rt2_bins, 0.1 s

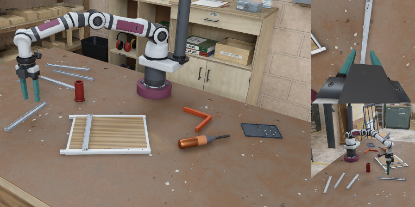R 488 -283 72, 0 1 -100, 23 -97 -1, 44. Camera 1260 738 690, -77 -44 -46, -52 85 6

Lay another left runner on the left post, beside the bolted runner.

0 128 127 127 128 128 128 116
